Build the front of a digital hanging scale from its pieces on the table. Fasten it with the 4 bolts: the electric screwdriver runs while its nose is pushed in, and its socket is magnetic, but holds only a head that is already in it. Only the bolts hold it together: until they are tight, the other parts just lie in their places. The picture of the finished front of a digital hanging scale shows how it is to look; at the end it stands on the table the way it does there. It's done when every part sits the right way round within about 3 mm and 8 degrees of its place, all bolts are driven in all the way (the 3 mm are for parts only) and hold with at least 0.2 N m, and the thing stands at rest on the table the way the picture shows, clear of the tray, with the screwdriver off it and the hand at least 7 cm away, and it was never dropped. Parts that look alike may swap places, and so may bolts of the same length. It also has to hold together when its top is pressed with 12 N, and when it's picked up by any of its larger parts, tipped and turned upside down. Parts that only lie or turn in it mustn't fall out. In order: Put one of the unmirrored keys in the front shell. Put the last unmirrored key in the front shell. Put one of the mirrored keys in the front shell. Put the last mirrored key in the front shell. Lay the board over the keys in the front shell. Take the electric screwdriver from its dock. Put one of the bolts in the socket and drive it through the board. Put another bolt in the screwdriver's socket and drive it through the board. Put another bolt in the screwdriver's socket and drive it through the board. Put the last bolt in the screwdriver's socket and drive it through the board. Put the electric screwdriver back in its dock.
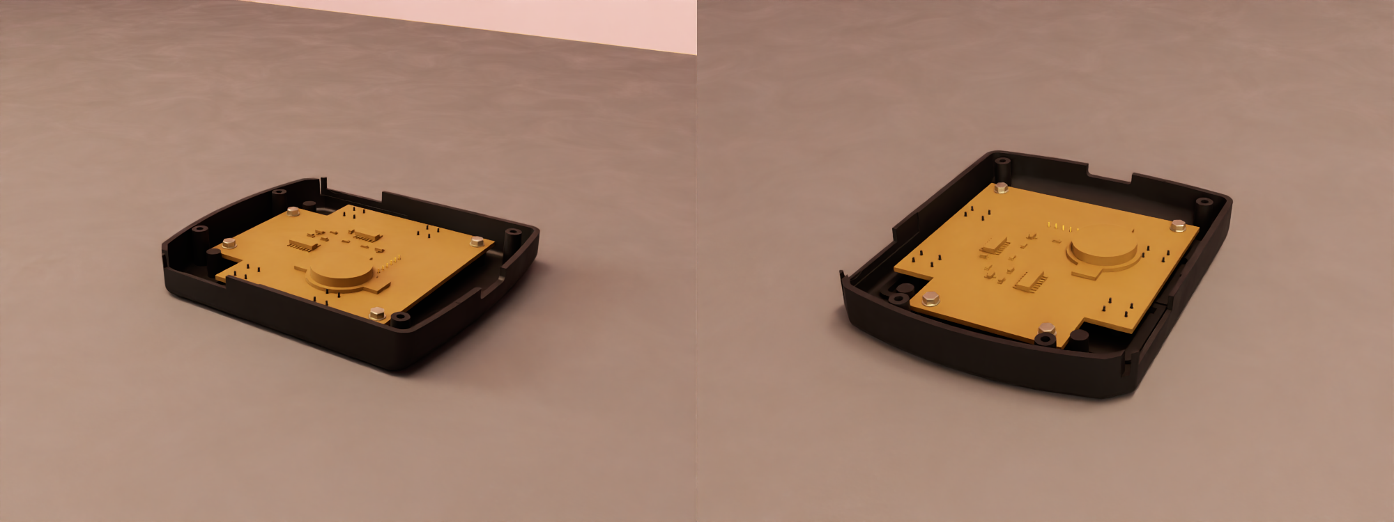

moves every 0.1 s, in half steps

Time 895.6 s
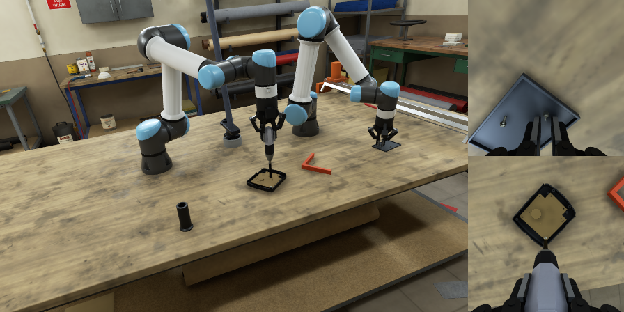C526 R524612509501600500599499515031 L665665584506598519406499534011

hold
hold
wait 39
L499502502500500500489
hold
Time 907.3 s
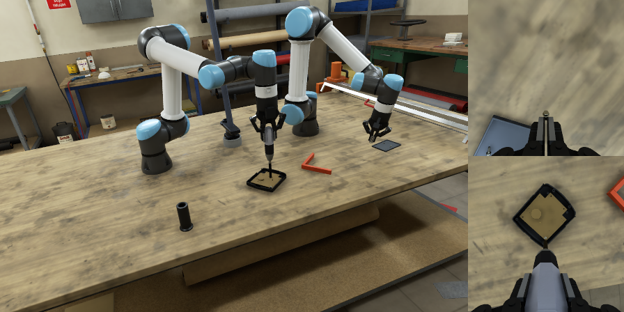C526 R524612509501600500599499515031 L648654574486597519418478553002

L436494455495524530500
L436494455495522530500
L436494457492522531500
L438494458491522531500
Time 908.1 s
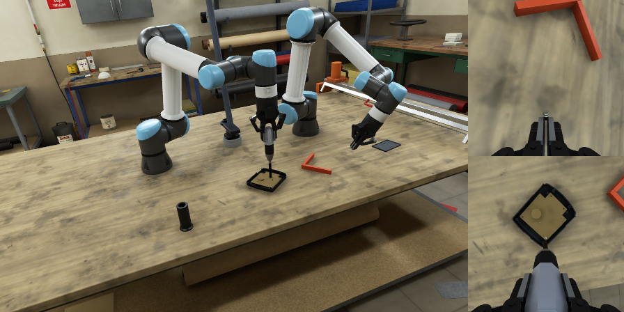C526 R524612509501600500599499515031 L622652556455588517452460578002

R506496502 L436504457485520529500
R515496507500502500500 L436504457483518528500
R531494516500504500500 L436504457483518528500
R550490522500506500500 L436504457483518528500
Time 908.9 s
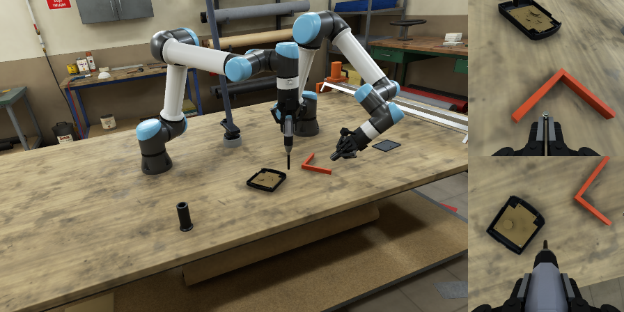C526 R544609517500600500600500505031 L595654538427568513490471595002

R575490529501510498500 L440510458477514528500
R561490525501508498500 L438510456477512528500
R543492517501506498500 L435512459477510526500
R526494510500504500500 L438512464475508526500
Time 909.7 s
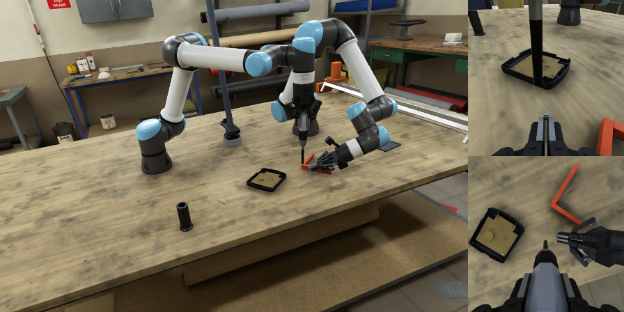C526 R559607523500600500600500498031 L568657524411545509509499600002

L456502499
L470500501
L487500500
L496500501
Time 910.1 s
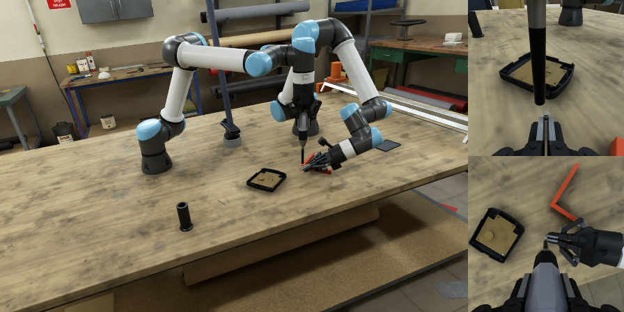C526 R559607523500600500600500498031 L563657524411545508509499600002

hold
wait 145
R499502504
R498508506
R500512506
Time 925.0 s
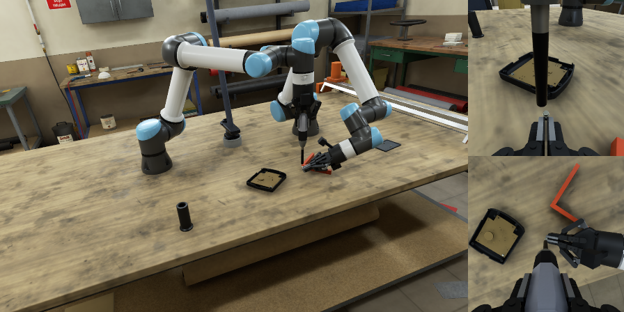C526 R559608524500600500600500498031 L563657524411545508509499600002

R501512504
R501510504 L500498500
R499508502
hold
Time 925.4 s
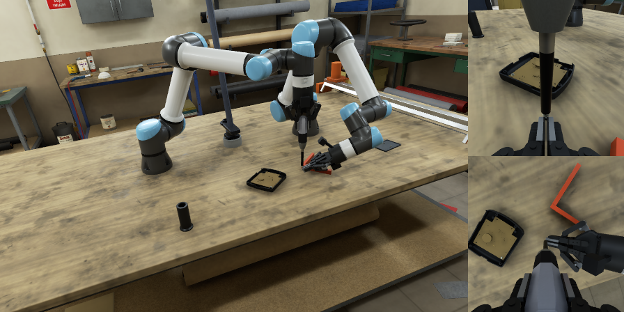C526 R559611525500600500600500498031 L563657524411545508509499600002

hold
hold
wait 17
R502498501
hold
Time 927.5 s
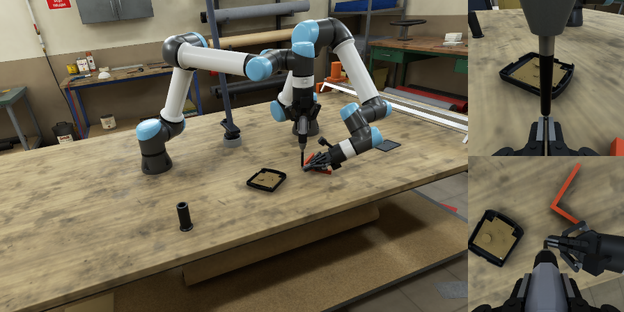C526 R559611525500600500600500498031 L563657524411545508509499600002

R501500503
R500502500
R500502500
R500502500
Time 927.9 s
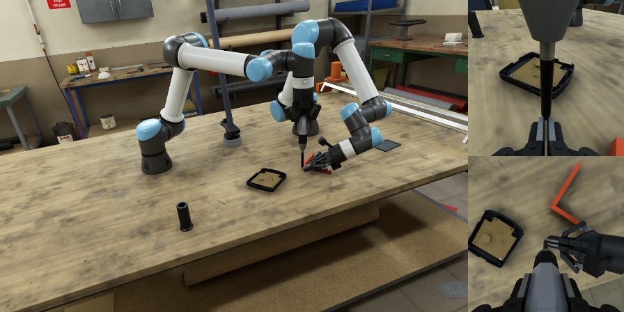C526 R559612525500600500600500498031 L563657524411545508509499600002

hold
R500500500 L500500500
hold
R500502500
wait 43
L500500500499500502514
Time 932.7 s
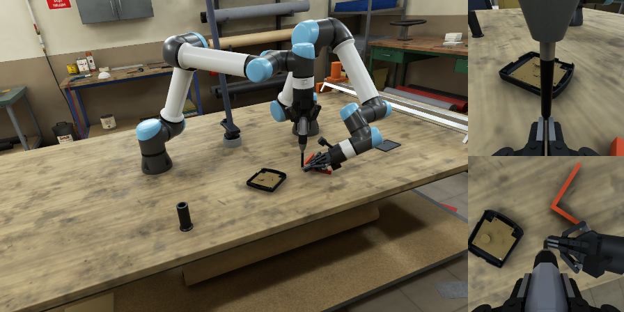C526 R559612525500600500600500498031 L563657524411545508509499600002

L500500500499500502508
hold
hold
hold
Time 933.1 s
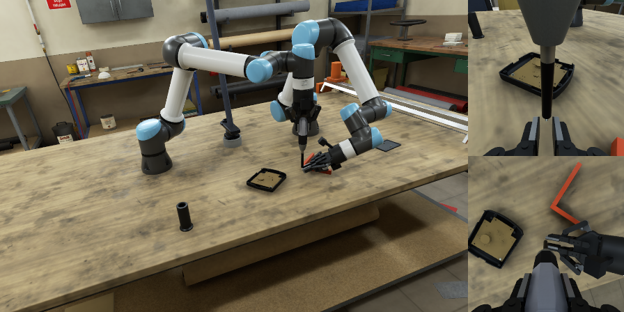C526 R559612525500600500600500498031 L563657524411545508509500600014

hold
hold
hold
hold
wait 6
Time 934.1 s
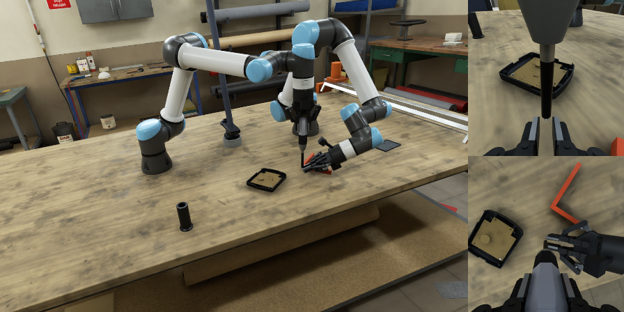C526 R559612525500600500600500498031 L563657524411544508509500600014

hold
hold
hold
hold
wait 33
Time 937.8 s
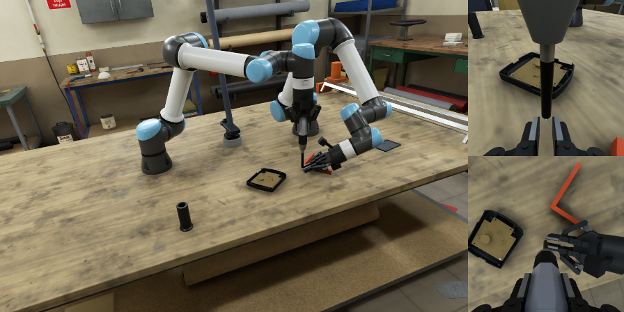C526 R559612525500600500600500498031 L563657524411544508509500600014

hold
hold
hold
hold
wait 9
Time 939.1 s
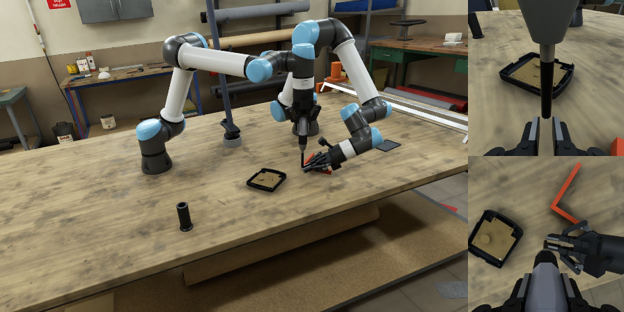C526 R559612525500600500600500498031 L563657524411544508509500600014

hold
hold
hold
hold
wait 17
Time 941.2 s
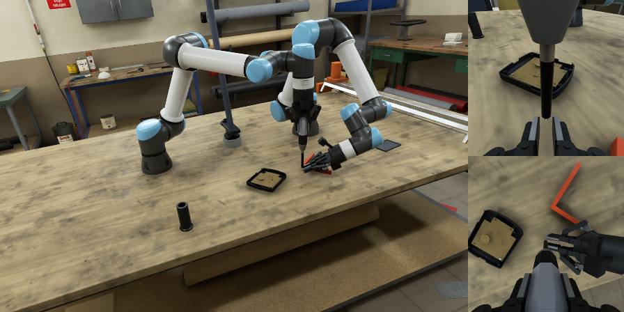C526 R559612525500600500600500498031 L563657524411544508509500600014

hold
R497496501
R489494501
R479490500
R465488500
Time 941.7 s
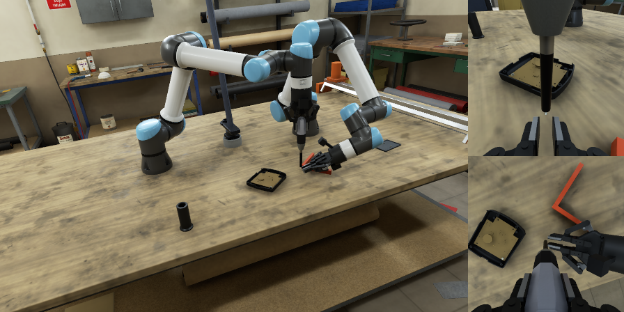C526 R558612525500600500600500498031 L563657524411544508509500600014

R449488501 L497500501500500500494
R431494500 L489500501501500498500
R417500497 L477500501
R409502495 L460498502501500498500
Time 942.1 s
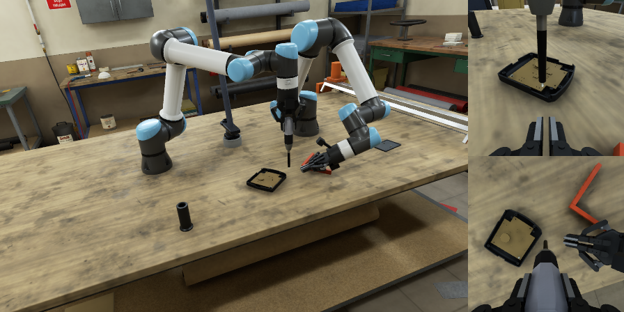C526 R545610525501600500600499498031 L561657524411545508509499600006

R403504495 L444496504499500496500
R404506493 L427494507500500494500
R404506491 L420496509500500494500
R407502490 L427500507
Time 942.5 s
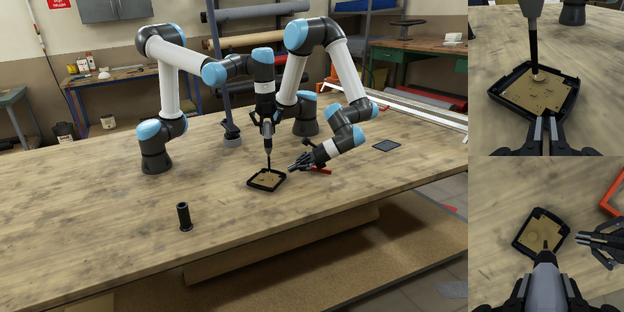C526 R522612523501600500600499498031 L545657526413549509510499600006

R413504490 L439506506499498497500
R435514495 L453510504499498497500
R459524498 L463512503
R480524498 L474514502
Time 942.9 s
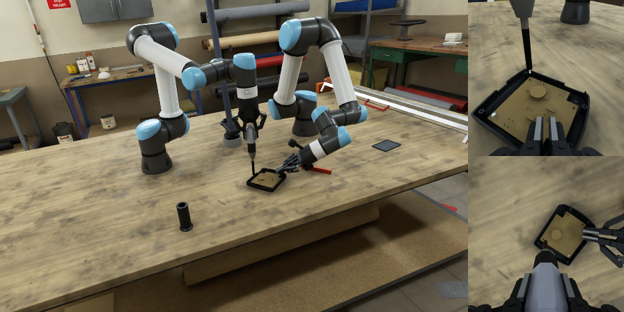C526 R507616522501600500600499498031 L534659527414550509509499600006

R492518498 L485512502
L493506502
hold
hold
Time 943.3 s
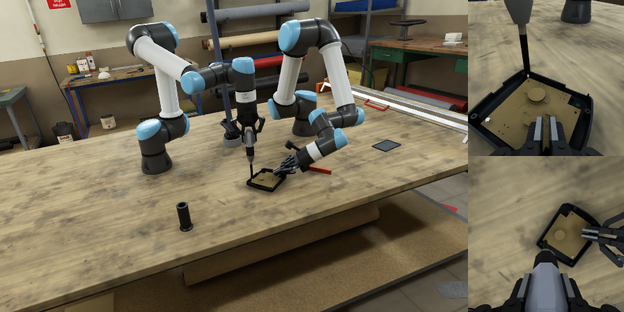C526 R506618522500600500600500498031 L532660527414550508509499600006

hold
hold
hold
hold
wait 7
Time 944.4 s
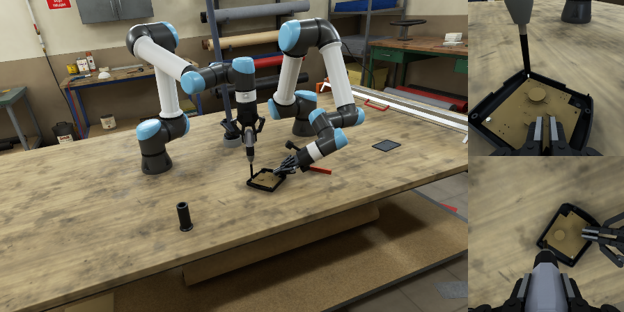C526 R506618522500600500600500498031 L532660527414550508509499600006

hold
hold
hold
hold
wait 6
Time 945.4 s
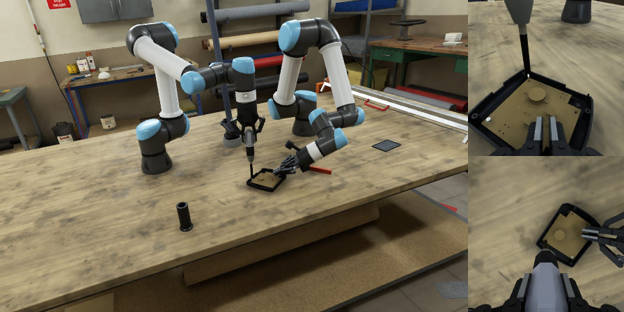C526 R506618522500600500600500498031 L532660527414550508509499600006

hold
hold
hold
hold
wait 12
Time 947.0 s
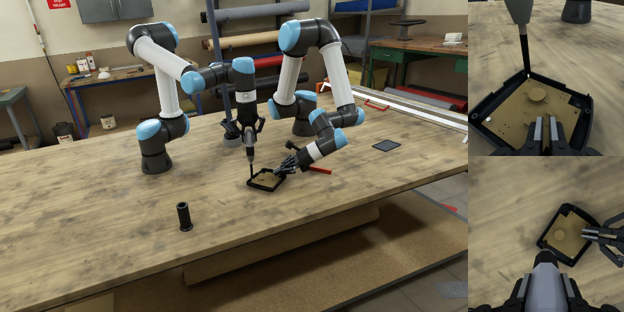C526 R506618522500600500600500498031 L532660527414550508509499600006

hold
hold
hold
hold
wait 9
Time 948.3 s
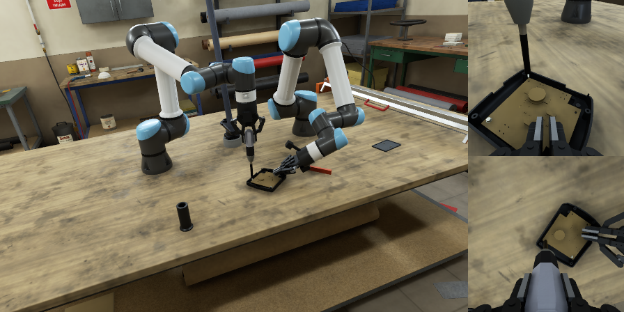C526 R506618522500600500600500498031 L532660527414550508509499600006

hold
hold
hold
hold
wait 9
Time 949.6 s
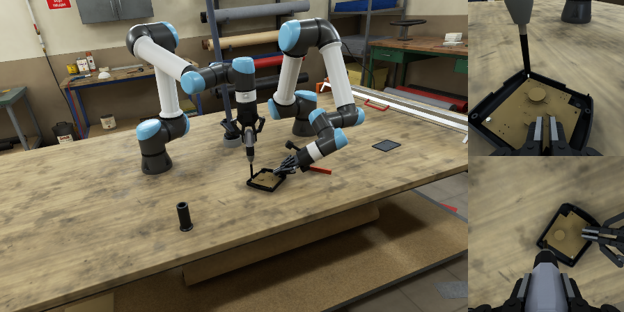C526 R506618522500600500600500498031 L532660527414550508509499600006

hold
hold
hold
hold
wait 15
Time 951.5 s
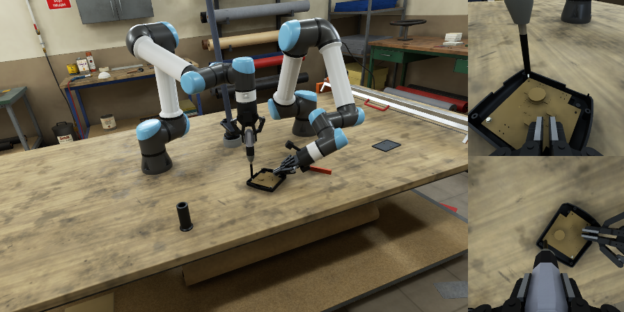C526 R506618522500600500600500498031 L532660527414550508509499600006

hold
hold
hold
hold
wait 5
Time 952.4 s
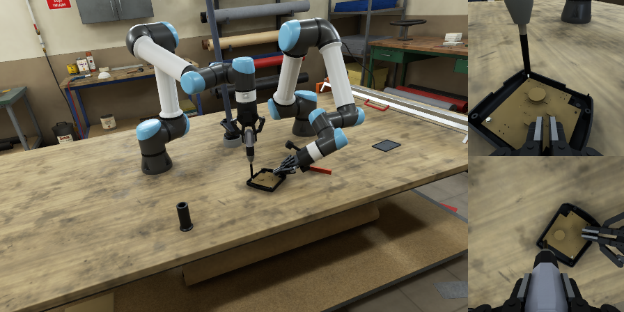C526 R506618522500600500600500498031 L532660527414550508509499600006

hold
hold
hold
hold
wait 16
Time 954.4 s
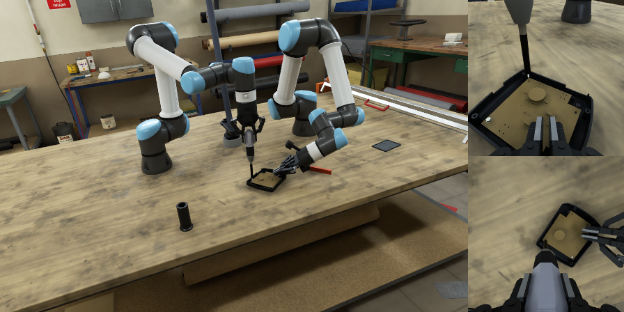C526 R506618522500600500600500498031 L532660527414550508509499600006

hold
hold
hold
hold
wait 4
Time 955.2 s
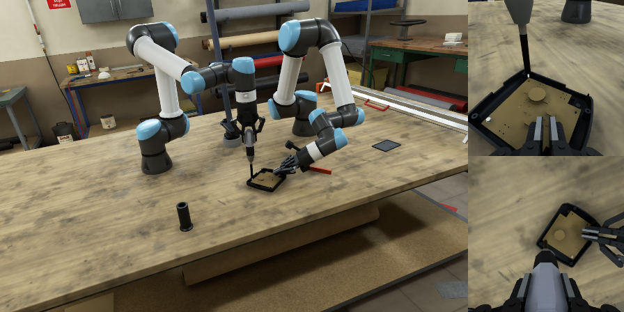C526 R506618522500600500600500498031 L532660527414550508509499600006

hold
hold
hold
hold
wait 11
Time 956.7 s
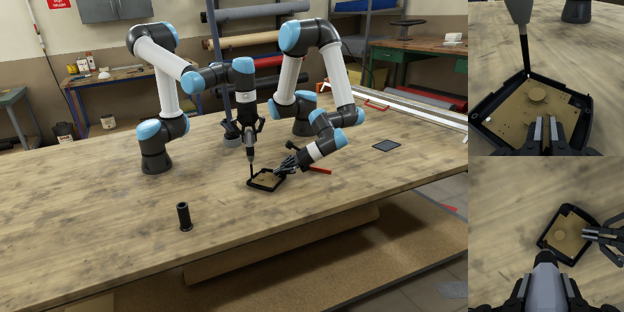C526 R506618522500600500600500498031 L532660527414550508509499600006

hold
hold
hold
R500500500 L500502500
R502504501 L498506499
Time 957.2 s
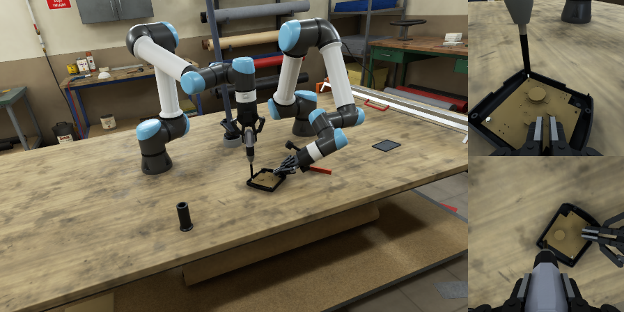C526 R506619522500600500600500498031 L532661527414550508509499600006

R503506499 L498508499
R501506498
hold
R499500502
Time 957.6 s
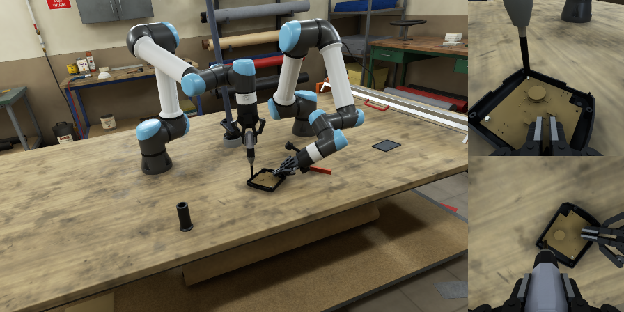C526 R507620521500600500600500498031 L532661527414550508509499600006

hold
R500498500
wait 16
R499498502
R499498504498500499500
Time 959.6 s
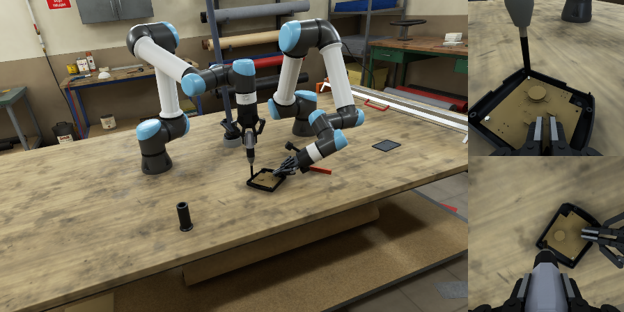C526 R507620522500600500600500498031 L532661527414550508509499600006

R499500502
R500502500
R500502500
R500502500
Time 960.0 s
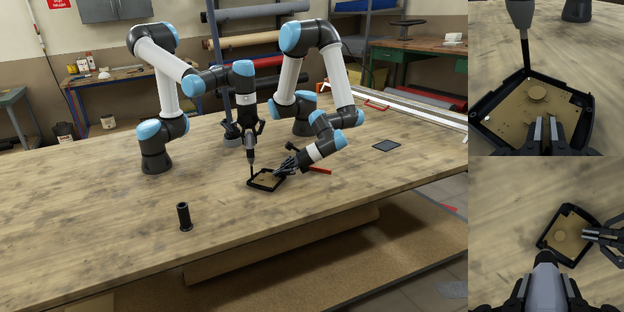C526 R507621522500600499600499498031 L532661527414550508509499600006

R500502500
R500502500
R500502500
R500504500
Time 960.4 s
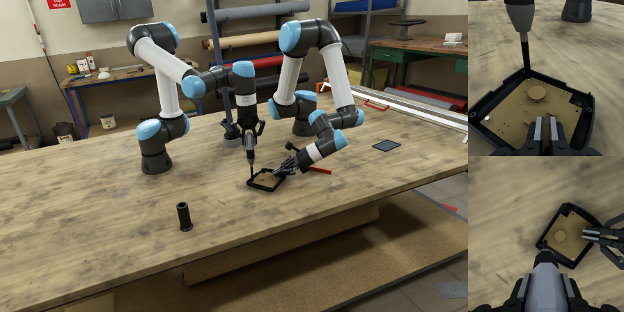C526 R507622522500600499600499498031 L532661527414550508509499600006

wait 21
R500502500
R500506500 L500506500
R500508500 L500510500
R500508500 L500512500
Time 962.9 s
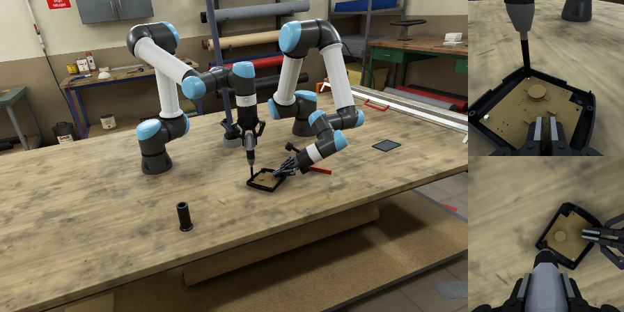C526 R507622522500600499600499498031 L532662527414550508509499600006

R500508500 L500512500
R500510500
R500510500 L500512500
R499510502
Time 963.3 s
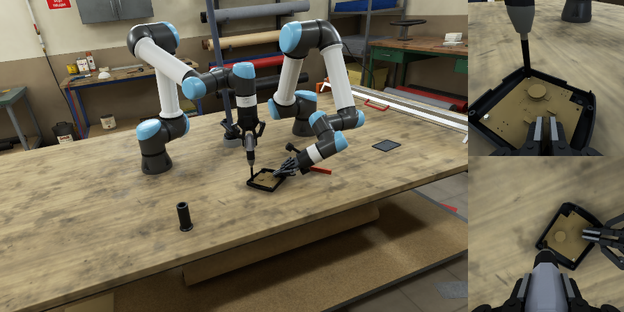C526 R507623522500600499600500498031 L532663527413549508509499600006

R499510502
R500510500 L499510502
hold
R500512500
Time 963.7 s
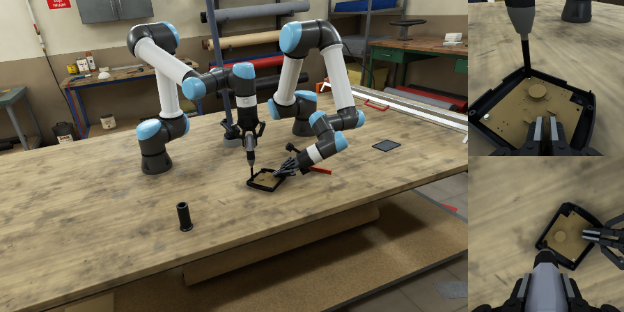C526 R507623522501600499600499498031 L532663527413549508509499600006

hold
hold
hold
hold
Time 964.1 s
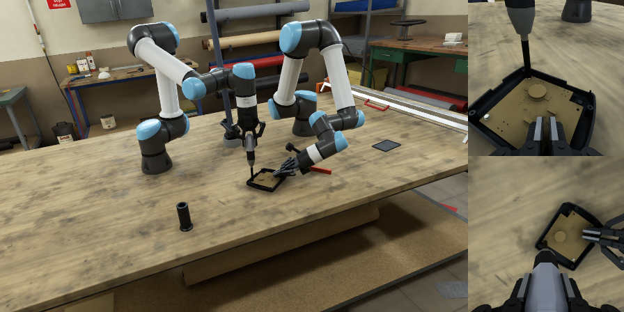C526 R507623522500600499600500498031 L532663527413549508509499600006

L499512502
hold
R498512499
L499510502
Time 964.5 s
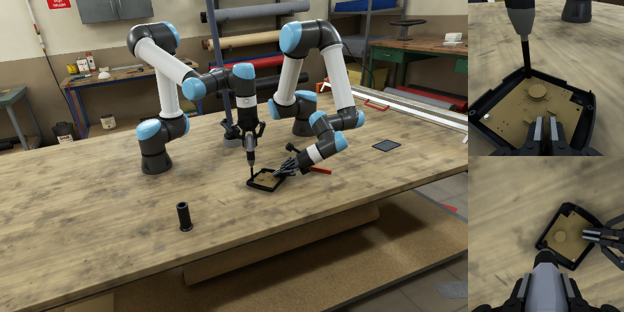C526 R507623522501600499600499498031 L532663527413549508509499600006

hold
hold
R500512500
L499512502
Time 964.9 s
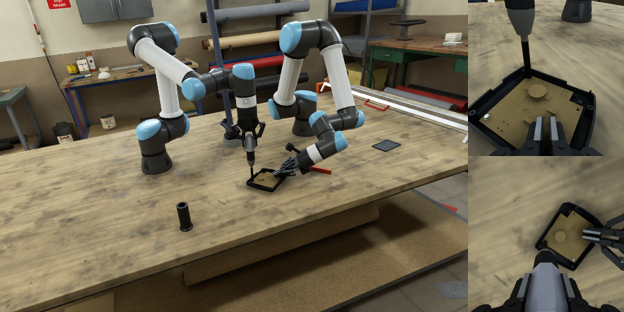C526 R507624522501600499600499498031 L532663527413549508509499600006

hold
hold
L499510502
R499512502
